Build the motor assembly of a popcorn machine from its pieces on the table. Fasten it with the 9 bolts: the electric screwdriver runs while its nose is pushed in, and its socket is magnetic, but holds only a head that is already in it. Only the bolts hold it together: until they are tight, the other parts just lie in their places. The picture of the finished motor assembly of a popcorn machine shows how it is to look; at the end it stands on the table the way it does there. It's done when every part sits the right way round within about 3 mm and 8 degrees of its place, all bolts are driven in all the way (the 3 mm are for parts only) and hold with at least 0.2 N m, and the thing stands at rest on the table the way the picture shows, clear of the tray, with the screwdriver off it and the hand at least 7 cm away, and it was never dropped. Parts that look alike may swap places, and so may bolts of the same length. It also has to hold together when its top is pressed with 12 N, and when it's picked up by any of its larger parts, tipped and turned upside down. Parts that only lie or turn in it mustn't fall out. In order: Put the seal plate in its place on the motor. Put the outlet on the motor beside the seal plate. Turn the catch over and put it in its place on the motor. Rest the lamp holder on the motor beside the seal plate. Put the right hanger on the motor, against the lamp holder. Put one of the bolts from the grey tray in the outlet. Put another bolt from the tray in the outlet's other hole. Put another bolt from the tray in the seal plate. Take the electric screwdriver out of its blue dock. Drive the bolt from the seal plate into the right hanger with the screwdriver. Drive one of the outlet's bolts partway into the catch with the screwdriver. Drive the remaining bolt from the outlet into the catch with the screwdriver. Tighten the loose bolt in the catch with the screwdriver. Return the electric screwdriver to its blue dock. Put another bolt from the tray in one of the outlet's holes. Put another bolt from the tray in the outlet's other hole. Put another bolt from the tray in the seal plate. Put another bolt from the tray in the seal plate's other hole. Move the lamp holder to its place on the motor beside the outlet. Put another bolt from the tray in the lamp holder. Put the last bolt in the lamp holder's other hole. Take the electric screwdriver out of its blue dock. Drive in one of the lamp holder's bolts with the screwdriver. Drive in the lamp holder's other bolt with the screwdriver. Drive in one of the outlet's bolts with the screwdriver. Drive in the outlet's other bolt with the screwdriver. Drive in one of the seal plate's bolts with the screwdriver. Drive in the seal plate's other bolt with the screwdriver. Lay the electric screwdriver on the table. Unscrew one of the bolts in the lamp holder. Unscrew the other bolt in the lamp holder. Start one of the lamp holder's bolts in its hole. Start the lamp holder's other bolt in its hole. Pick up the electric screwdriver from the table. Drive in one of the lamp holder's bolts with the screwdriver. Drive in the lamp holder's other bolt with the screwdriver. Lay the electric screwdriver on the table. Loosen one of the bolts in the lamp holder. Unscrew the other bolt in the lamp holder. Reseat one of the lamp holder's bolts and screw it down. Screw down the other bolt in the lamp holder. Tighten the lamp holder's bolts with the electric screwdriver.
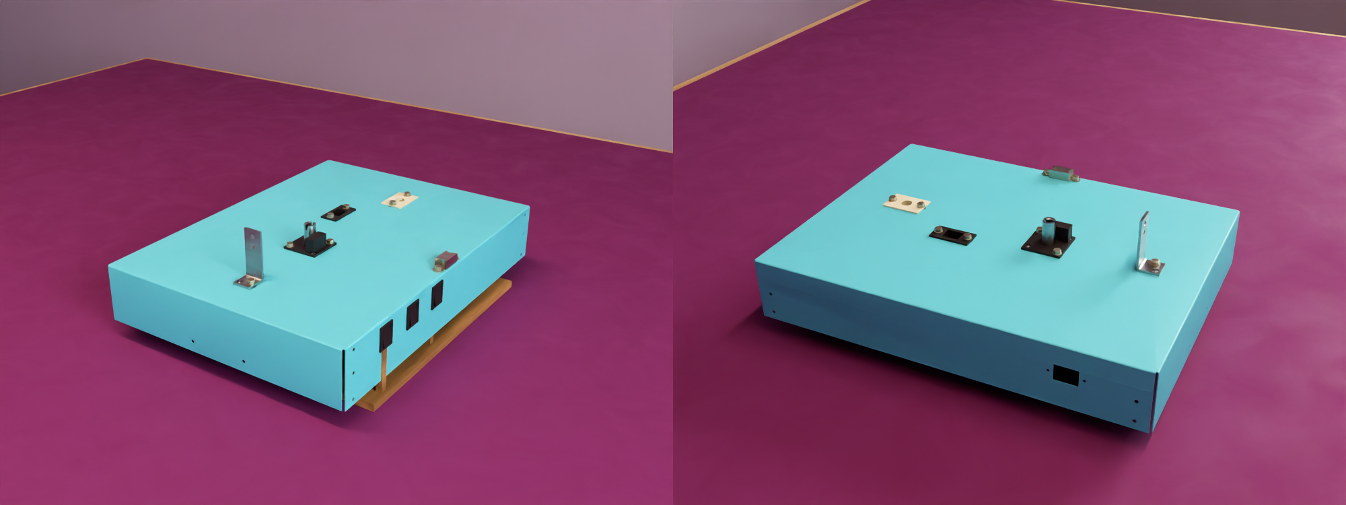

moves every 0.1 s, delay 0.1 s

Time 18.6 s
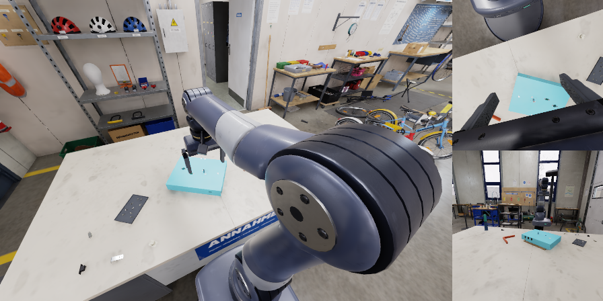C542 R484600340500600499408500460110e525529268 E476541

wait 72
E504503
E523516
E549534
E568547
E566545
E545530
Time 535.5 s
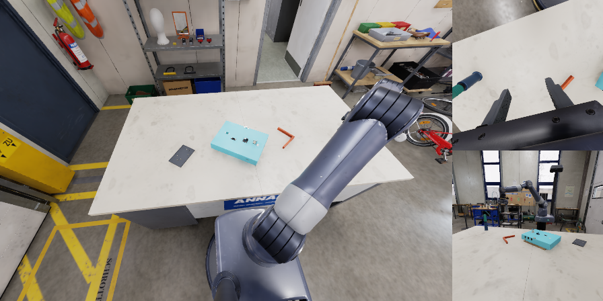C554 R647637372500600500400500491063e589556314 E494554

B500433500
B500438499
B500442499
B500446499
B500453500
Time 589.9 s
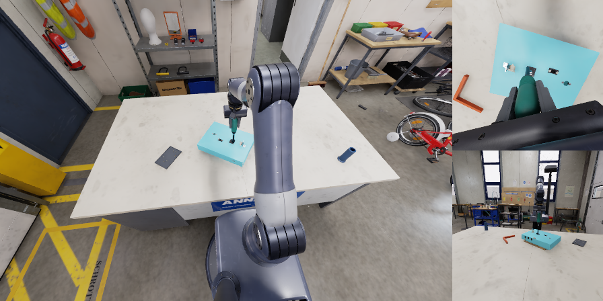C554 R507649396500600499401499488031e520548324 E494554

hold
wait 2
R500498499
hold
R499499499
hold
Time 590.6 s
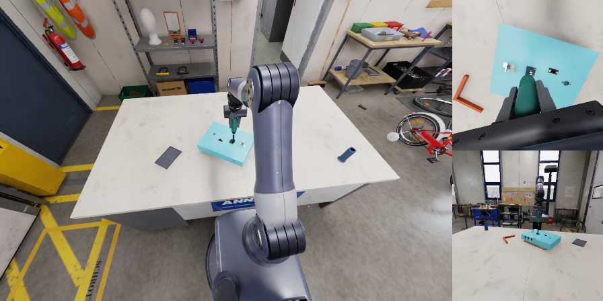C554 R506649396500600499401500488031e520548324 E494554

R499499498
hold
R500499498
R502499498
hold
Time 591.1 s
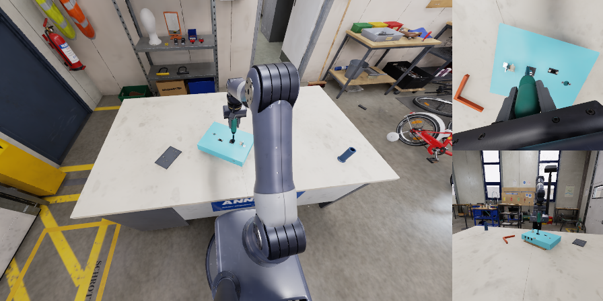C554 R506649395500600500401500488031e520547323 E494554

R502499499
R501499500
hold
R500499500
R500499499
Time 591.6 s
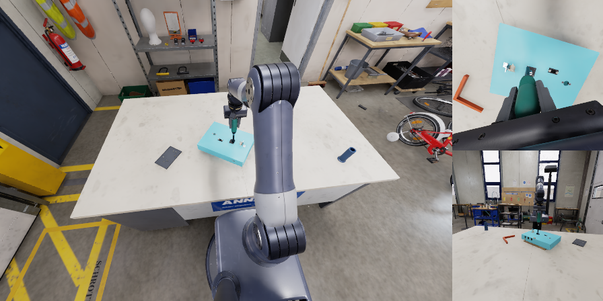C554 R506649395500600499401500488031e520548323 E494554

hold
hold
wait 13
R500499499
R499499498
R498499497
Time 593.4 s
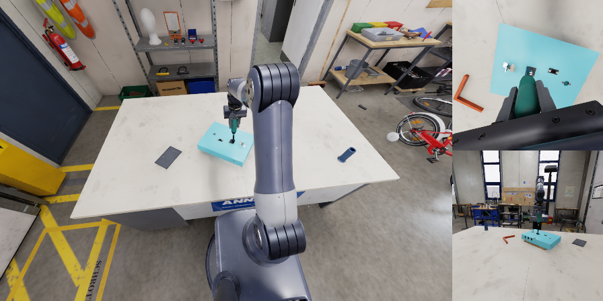C554 R506649395500600500401500488031e520548323 E494554

R497499497
hold
hold
hold
R500499499
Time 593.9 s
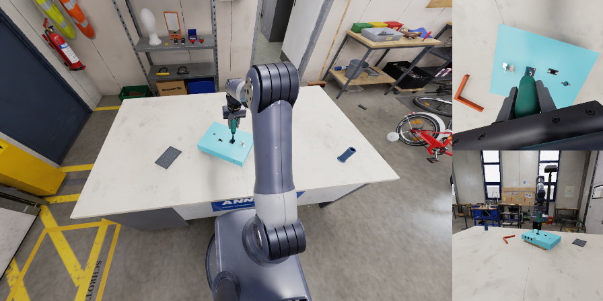C554 R506649395501600500401501488031e520547323 E494554

R501499499
hold
R502499499
R502499499
R502499500
hold
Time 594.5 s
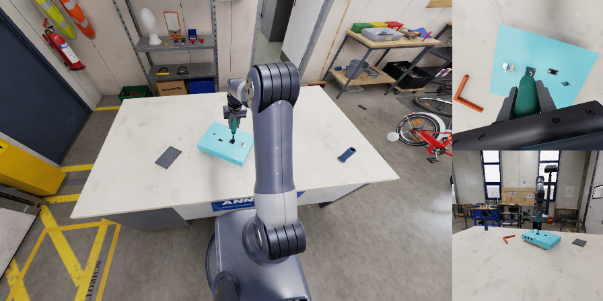C554 R506649395500600500401500488031e520547323 E494554

R501498501
R501499501
R500500500
R499499499
R499499498
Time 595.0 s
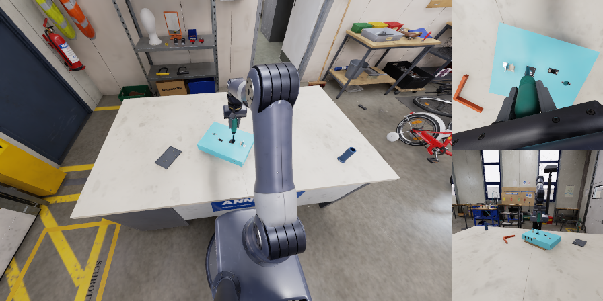C554 R506649396500600499401500488031e520548324 E494554

R500499498
R501499498
R501499499
hold
hold
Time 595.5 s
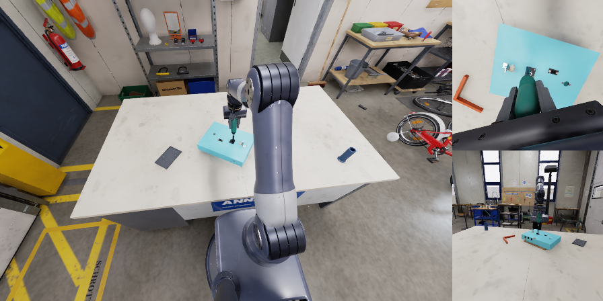C554 R506649395500600500401500488031e520548323 E494554

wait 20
R501496499
R501488500
R502477500
R502468499
R503461499
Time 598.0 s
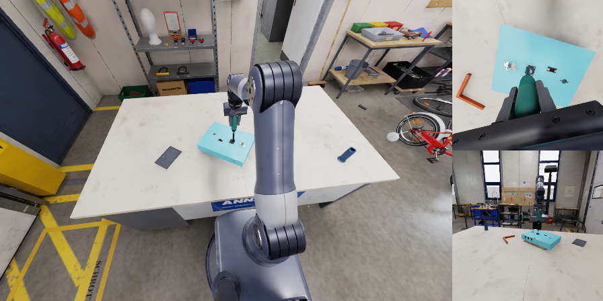C554 R506641395500600500401500488031e521545320 E494554

R511460498
R521464496
R531479494499500500500
R536496494
R530515496
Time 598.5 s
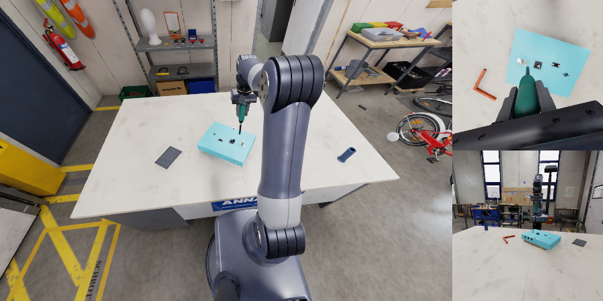C554 R519627394500600499401500488031e527540315 E494554

R522526497
R513529498
R506525499
R502519499
R501514499
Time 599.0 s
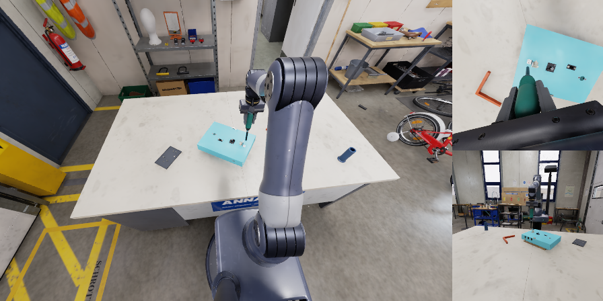C554 R525642393500600499401500488031e529543319 E494554

R501506499
hold
hold
hold
hold
hold
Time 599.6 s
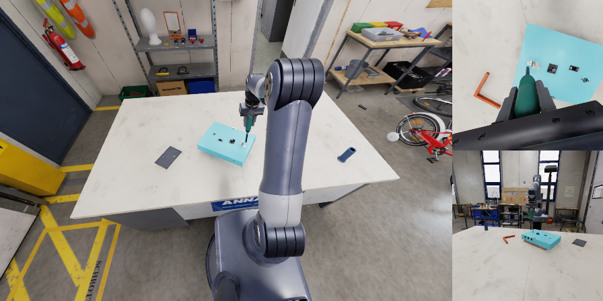C554 R525644393500600499401500488031e529544320 E494554

hold
hold
hold
hold
hold
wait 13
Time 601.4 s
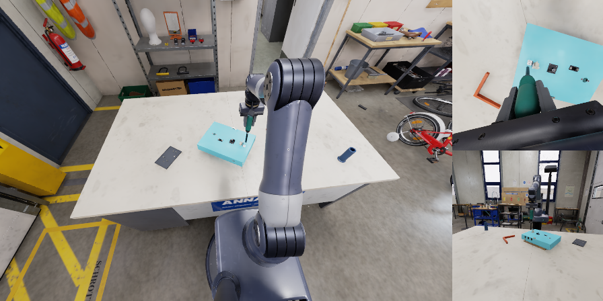C554 R525643393500600499401500488031e529544320 E494554

hold
hold
hold
hold
hold
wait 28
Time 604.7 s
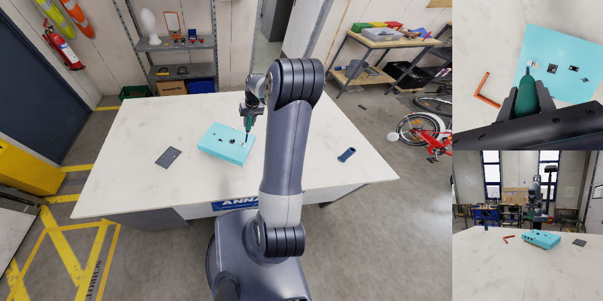C554 R525643393500600499401500488031e529544320 E494554

hold
hold
hold
hold
hold
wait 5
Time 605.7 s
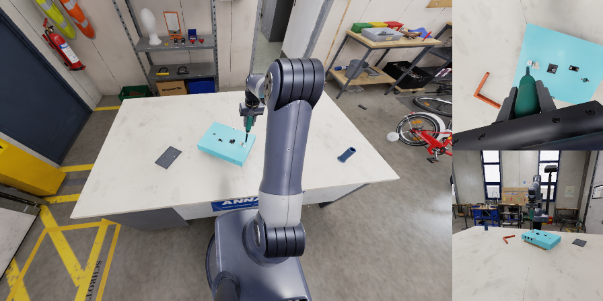C554 R525643393500600499401500488031e529544320 E494554

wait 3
R499499498
R498500496
R498501495
R499502496
R499503497
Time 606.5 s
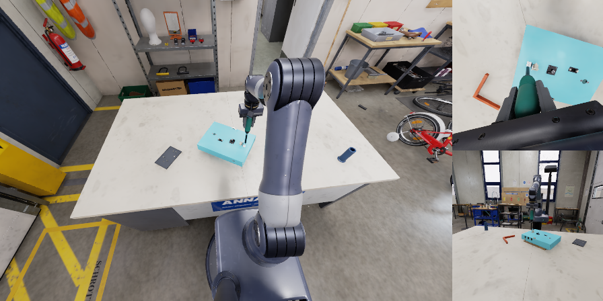C554 R524644392500600499401500488031e529543319 E494554

R499503498
R499503498
R499503498
hold
hold
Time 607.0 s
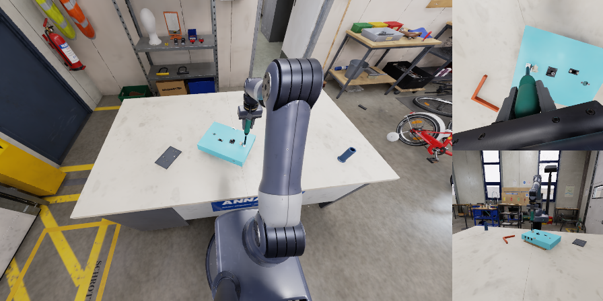C554 R524647392500600499401500488031e528544320 E494554

R501498499
hold
hold
hold
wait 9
R500500499
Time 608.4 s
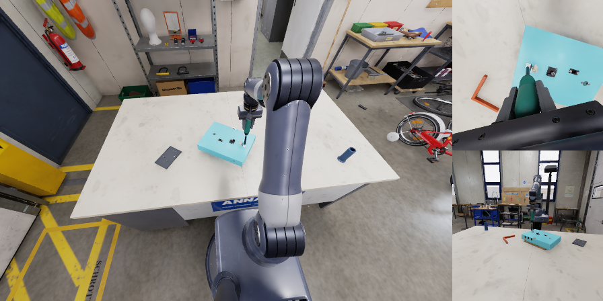C554 R524647392500600499401500488031e528544320 E494554

R500501499
R501502499
R502501499
R501501499
hold
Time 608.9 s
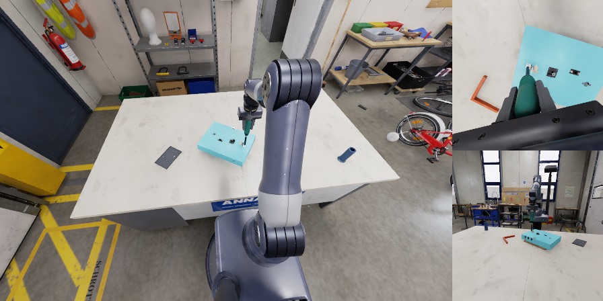C554 R524648392500600499401500488031e528544320 E494554

R500499499
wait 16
R500498499
R501497499
R501495498
hold
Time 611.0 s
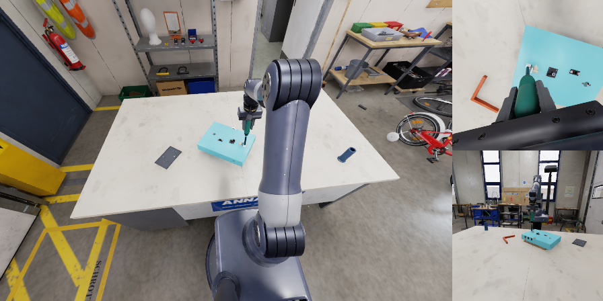C554 R524648391500600499401500488031e528544320 E494554

R500498499
R500499500
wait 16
R500499499
hold
hold
hold
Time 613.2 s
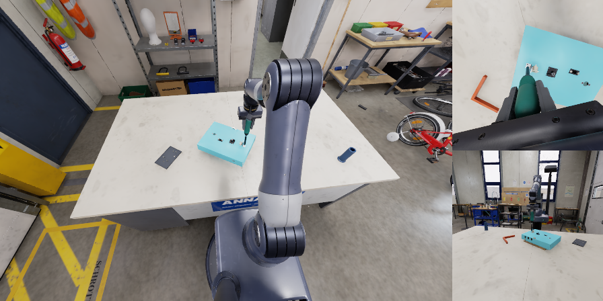C554 R524647392500600499401500488031e528544320 E494554

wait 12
R501499499
R501500499
hold
R501500500
hold
R501500500
R500500499
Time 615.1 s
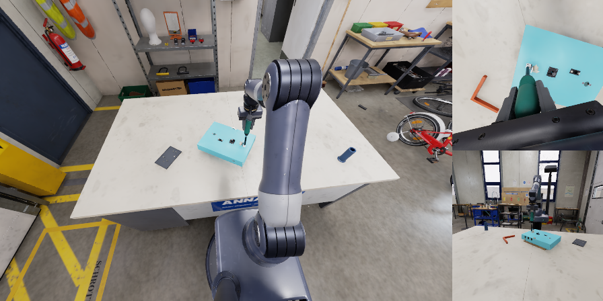C554 R524648392500600499401500488031e528544320 E494554

R500501499
hold
R500500499
R500500498
R501500498
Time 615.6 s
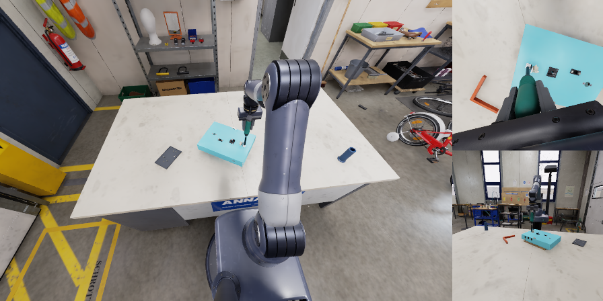C554 R524649392500600499401500488031e528545321 E494554

R501499499
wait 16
R501501499
R501502499
hold
R500502499
R500503499
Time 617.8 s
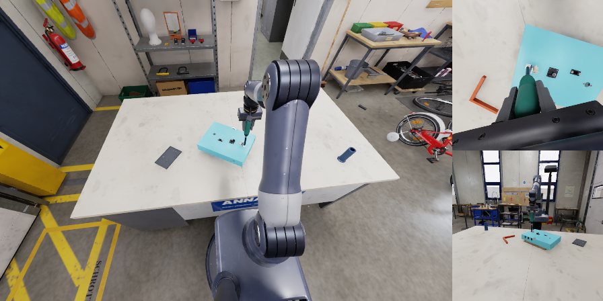C554 R524649392500600499401499488031e528545321 E494554

hold
hold
R501503499
hold
hold
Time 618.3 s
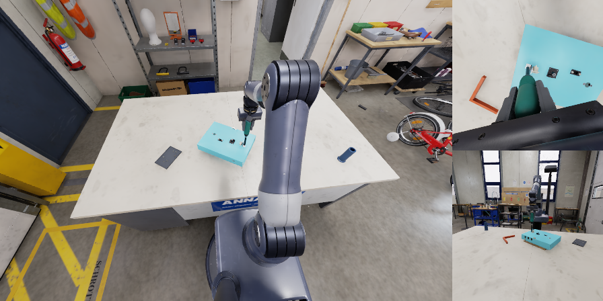C554 R524650392500600499401500488031e528545321 E494554

hold
hold
R501503499
hold
hold
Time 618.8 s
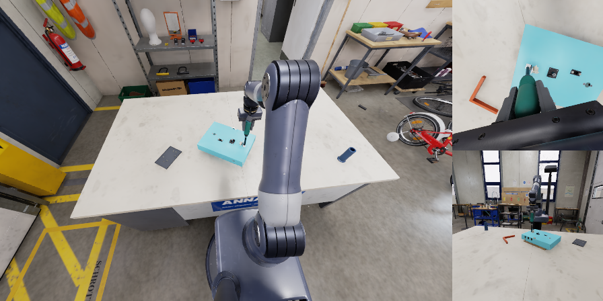C554 R524650392500600499401499488031e528545322 E494554

R500503499
hold
R501503499
R501503499
hold
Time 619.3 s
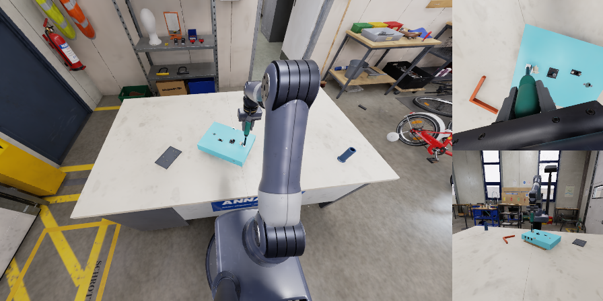C554 R524650392500600499401500488031e528545322 E494554

hold
R501504499
hold
R501503499
hold
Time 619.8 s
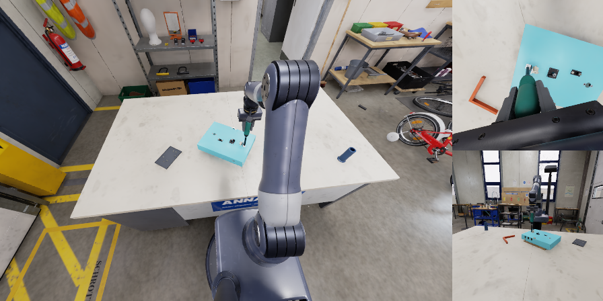C554 R524650392500600499401499488031e528545322 E494554

hold
hold
hold
R500503499
hold
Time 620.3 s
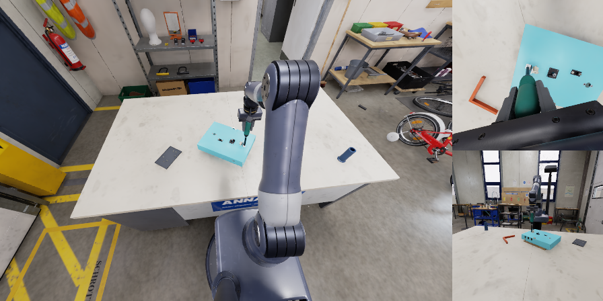C554 R524650392500600499401499488031e528545322 E494554

R501504499
R501503499
R501503499
hold
hold
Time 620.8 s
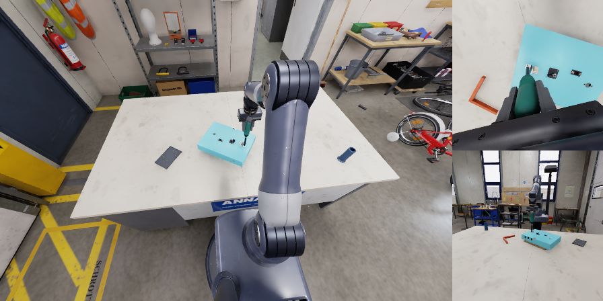C554 R524651392500600499401499488031e528545322 E494554

hold
R501504499
hold
hold
hold
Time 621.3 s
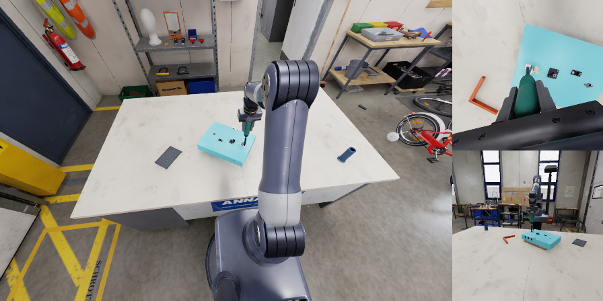C554 R524651392500600499401499488031e528545322 E494554

hold
hold
hold
hold
hold
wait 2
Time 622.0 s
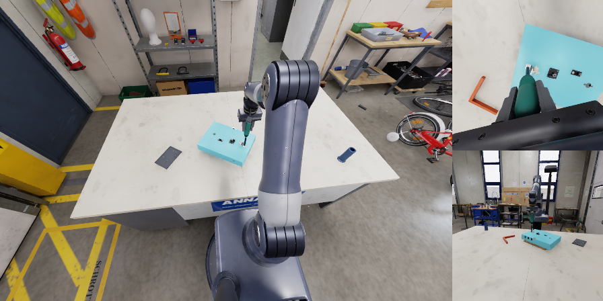C554 R524651392500600499401499488031e528545322 E494554

hold
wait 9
R500502499
R500499499
R501495499
R500490499
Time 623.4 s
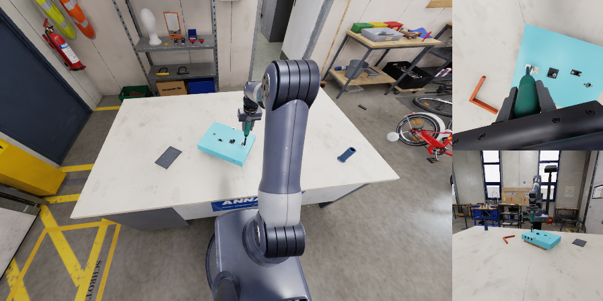C554 R524650392500600499401500488031e528545321 E494554

R500483499
R503479500
R506482502
R505489502
hold
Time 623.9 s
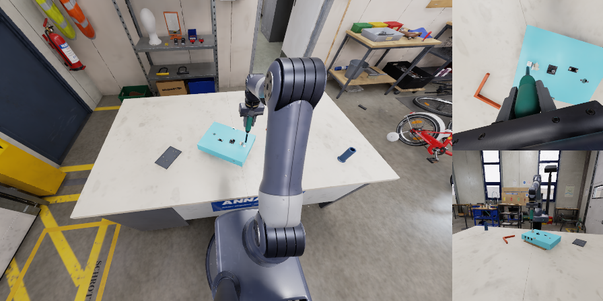C554 R525642393500600499401500488031e529543319 E494554

hold
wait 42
R500495499
R498487499
R492480501500499500500
R478482505500498500500
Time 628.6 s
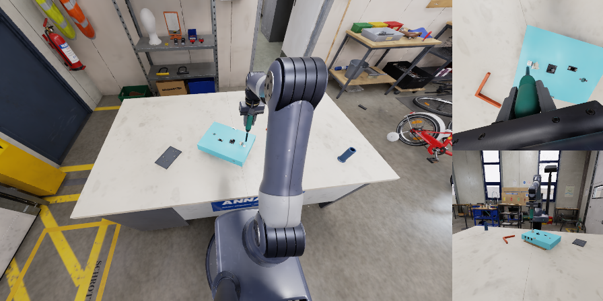C554 R525640393500600499401500488031e529542318 E494554

R464489509500497500500
R455496513500495500500
R453501514500494500500
R459504512500495501500
R465506510501496501500
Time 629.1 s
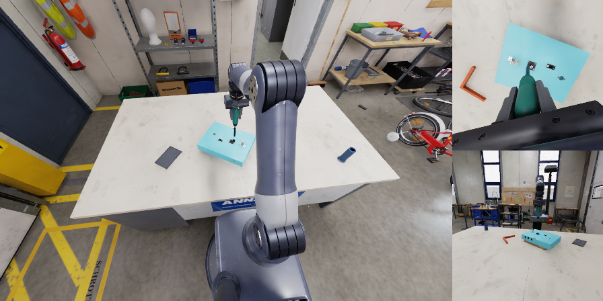C554 R503636399501600498402500479031e518548323 E494554

R470508508501497500500
R477510506500498500500
R486512504
R494511501500499501500
R498505499
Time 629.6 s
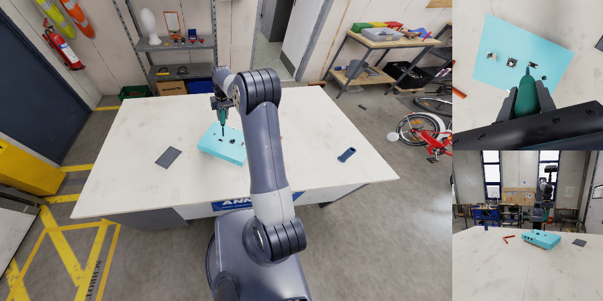C554 R490642403500600498403500475031e513553328 E494554

R500500499
hold
hold
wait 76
R501500498
R501502497
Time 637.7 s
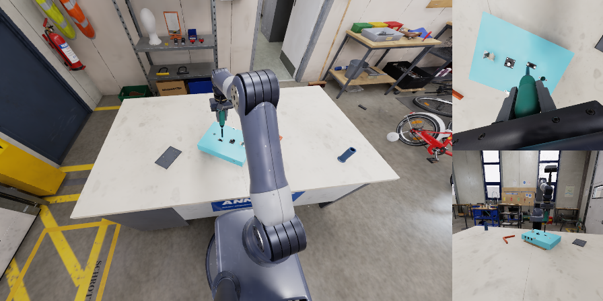C554 R490643403500600498403499475031e513554328 E494554

R501503497
R501503497
R501503497
R500503497
R500504497
